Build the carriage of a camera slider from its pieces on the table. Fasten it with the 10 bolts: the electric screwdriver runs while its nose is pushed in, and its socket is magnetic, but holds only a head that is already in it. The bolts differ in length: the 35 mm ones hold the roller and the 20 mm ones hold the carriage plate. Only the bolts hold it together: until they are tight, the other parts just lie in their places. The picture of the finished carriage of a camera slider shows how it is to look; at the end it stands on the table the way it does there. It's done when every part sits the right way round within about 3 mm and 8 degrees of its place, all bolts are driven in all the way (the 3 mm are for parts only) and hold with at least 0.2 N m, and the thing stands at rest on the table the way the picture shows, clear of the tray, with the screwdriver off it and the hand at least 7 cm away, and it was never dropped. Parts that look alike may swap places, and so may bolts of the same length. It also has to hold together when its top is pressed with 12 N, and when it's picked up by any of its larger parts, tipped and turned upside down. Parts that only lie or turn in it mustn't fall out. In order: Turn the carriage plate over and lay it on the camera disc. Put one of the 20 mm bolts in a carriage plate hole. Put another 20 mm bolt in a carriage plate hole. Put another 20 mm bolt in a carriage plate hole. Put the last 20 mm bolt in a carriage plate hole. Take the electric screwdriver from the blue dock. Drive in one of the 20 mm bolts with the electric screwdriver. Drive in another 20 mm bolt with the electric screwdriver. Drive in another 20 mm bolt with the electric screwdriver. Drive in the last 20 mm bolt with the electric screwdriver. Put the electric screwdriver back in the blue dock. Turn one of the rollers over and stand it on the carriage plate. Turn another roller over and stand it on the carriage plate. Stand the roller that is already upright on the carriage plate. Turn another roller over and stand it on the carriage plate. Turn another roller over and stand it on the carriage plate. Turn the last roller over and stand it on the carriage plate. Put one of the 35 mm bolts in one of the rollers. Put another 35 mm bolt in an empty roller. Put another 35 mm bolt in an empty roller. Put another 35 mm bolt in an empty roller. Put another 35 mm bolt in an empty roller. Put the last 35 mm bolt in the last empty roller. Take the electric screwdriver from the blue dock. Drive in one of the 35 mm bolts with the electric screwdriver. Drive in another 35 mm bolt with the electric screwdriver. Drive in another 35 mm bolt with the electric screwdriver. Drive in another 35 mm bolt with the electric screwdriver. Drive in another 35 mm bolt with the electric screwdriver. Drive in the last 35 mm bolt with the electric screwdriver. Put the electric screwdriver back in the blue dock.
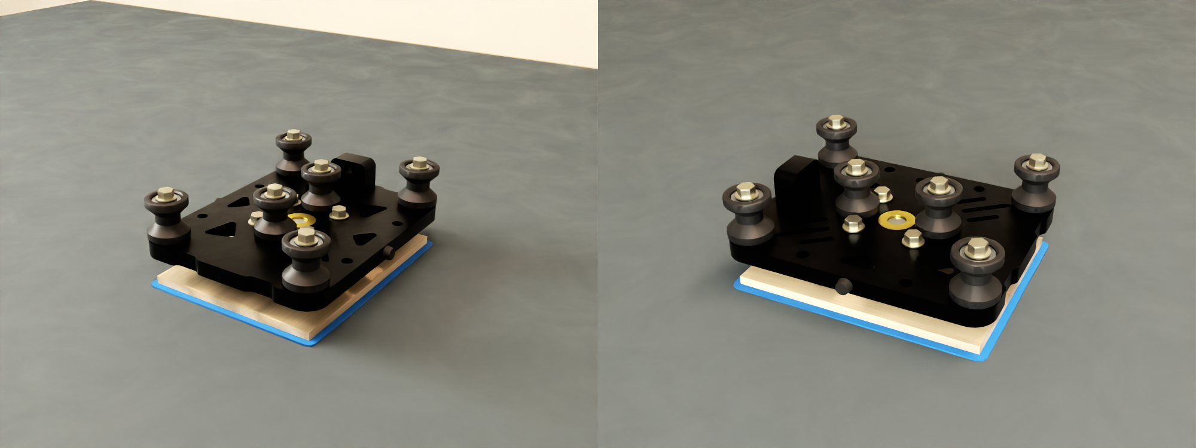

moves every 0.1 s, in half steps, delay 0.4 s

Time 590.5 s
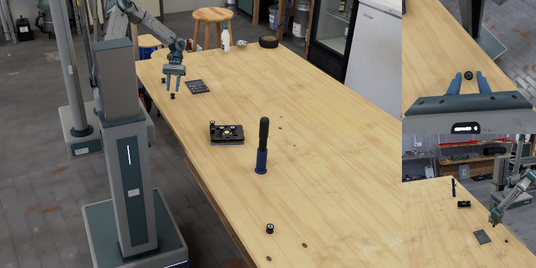C532 R463744727487583446403501524035e406639732

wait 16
R500502500
R502506498
R502510496
R502518496
R500524496
R500522498
R500516500
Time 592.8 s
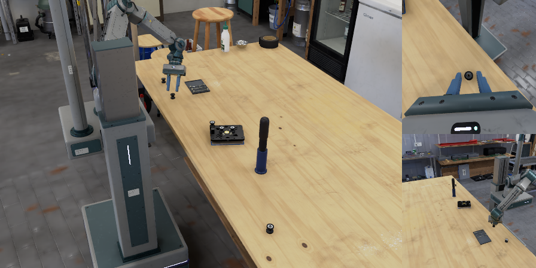C532 R463745727487583446403501524035e407640732

hold
hold
R500500500500500500465
hold
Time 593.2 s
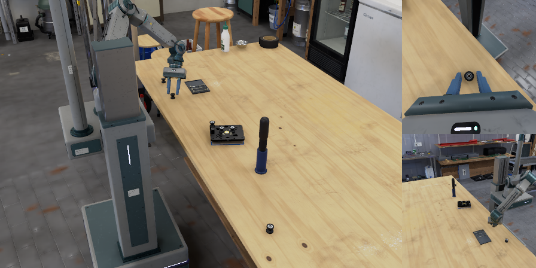C532 R463749726487583446403501524035e407642733

hold
hold
hold
hold
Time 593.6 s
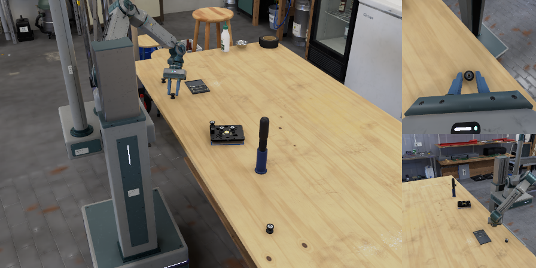C532 R463750727487583446403501525023e408643734

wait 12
R500498500
R500492500
R500484500502500500500e504482492
R502474498504500500500
R510470493508500502500
R515468487514498501500
R525470479520498501500
